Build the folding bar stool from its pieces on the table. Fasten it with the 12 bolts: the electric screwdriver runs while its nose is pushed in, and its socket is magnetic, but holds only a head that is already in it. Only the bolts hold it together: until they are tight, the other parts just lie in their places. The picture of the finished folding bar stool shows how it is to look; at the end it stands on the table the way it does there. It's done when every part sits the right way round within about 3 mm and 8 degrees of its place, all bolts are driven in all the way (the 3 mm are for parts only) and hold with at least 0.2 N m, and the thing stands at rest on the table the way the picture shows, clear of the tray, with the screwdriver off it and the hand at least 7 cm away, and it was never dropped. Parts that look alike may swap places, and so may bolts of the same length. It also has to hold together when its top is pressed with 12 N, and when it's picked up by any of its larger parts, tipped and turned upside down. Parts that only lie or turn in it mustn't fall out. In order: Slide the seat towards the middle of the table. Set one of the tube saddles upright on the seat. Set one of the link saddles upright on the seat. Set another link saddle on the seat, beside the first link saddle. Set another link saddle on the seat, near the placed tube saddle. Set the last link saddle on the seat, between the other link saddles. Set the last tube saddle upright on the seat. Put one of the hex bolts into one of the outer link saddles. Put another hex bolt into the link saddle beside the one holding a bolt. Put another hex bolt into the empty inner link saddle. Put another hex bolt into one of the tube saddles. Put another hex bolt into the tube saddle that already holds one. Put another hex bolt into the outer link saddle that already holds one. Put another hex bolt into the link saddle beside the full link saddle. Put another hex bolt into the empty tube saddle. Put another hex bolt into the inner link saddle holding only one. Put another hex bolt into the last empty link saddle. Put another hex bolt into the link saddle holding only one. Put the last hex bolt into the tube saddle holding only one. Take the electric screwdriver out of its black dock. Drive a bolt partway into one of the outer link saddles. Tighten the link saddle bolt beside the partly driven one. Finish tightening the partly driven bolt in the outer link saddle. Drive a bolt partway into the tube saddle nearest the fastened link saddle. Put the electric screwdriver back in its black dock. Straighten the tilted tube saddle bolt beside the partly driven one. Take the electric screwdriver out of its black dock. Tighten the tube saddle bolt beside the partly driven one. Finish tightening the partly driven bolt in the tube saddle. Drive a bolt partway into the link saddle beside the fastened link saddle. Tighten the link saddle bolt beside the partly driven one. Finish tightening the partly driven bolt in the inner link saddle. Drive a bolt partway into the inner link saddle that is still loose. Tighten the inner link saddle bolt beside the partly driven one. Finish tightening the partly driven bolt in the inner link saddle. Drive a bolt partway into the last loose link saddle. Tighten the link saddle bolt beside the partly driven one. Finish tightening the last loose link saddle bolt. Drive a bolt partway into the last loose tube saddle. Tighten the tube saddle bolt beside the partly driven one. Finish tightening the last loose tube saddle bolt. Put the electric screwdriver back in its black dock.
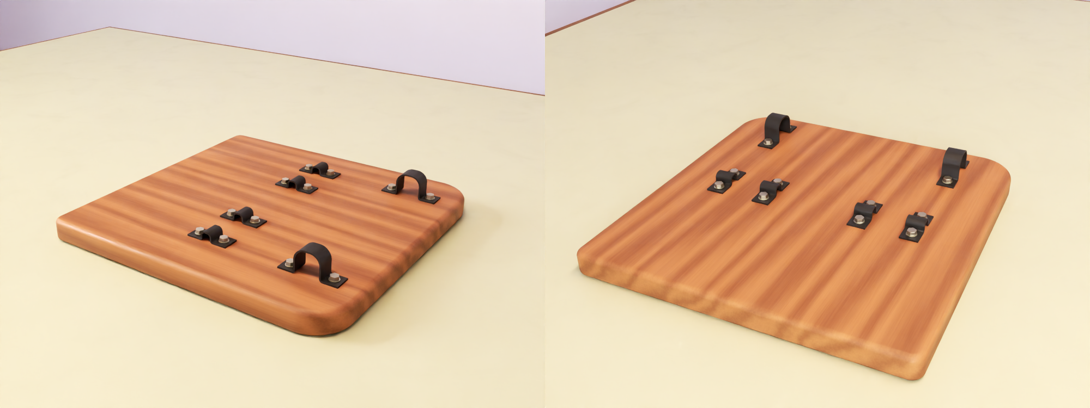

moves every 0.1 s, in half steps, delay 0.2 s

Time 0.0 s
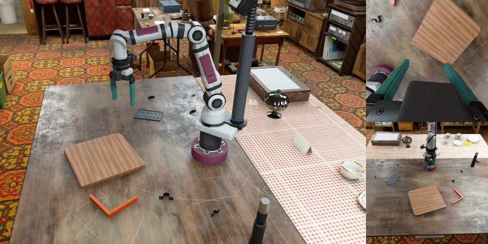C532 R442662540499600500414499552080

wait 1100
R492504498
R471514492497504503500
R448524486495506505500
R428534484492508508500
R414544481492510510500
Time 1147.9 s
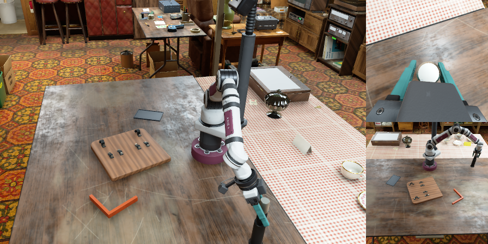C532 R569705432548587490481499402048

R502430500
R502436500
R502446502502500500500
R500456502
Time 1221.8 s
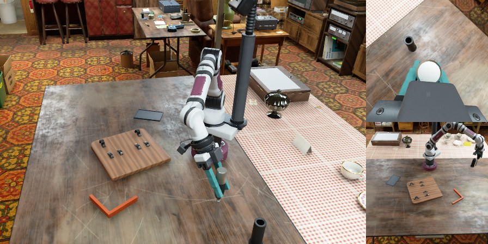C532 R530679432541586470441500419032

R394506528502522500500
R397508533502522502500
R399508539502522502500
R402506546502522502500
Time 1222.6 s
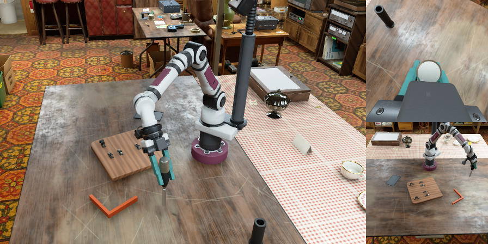C532 R487682447529586459419500442032

R411508569502524500500
R416508574502522502500
R421508579502522502500
R426508584502524500500
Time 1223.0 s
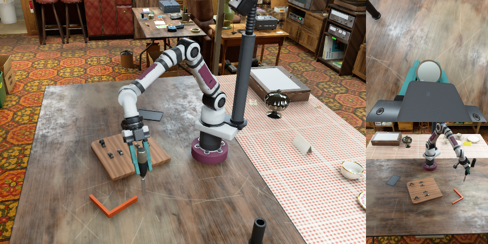C532 R468683460522586455410500456032

R432508585502524500500
R436508588502524500500
R437506591502524500500
R440506595502524500500
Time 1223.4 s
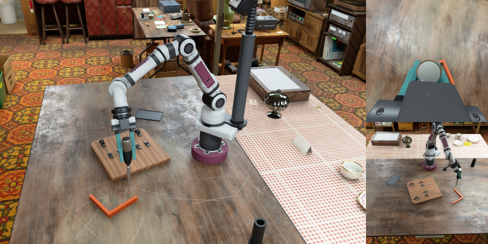C532 R453685477514586451404500472032

R446506597502524500500
R454508598502524500500
R458510599502526500500
R462510600502526500500
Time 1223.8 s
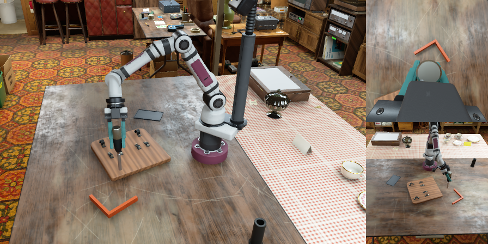C532 R441686497506586449401500489032

R467510605502526500500
R474510609502526500500
R482510611504526501500
R490508612504526499500
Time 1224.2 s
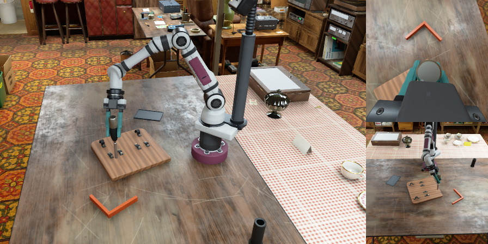C532 R433689519496586449400500508032

R496506612502526498500
R502506611502526500500
R507508610502526500500
R511510607502526498500
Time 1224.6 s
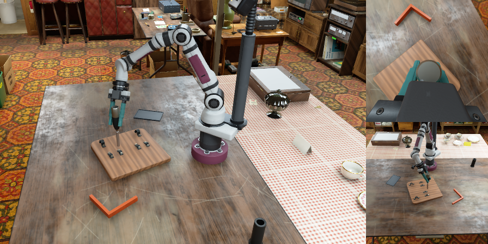C532 R431690542486586451404500527032

R515512608502526498500
R522510607502528498500
R526508604502528498500
R530510597502526498500
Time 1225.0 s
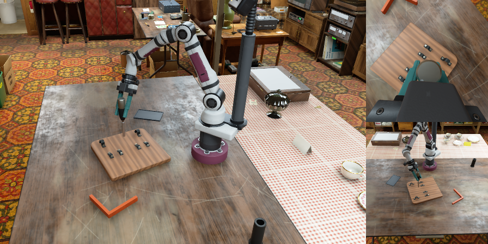C532 R434692564477586455411500545032

R532512589502524498500
R529510572500520500500
R523510552500516500500
R514506530502510498500
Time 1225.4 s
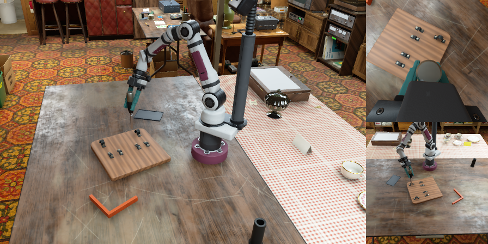C532 R440694584469586460420500561032

R506502511
hold
hold
hold
